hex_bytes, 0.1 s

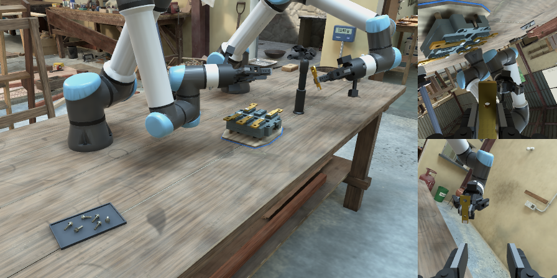R 173 277 1095, 98 0 19, 16 -51 -85, 42. L 400 316 1188, -94 21 -26, 15 -42 -89, 17. Camera 520, 0 42 91, 100 -1 0

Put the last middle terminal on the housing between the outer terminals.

80080080180080080080F8048878F67ED79A82CE6F
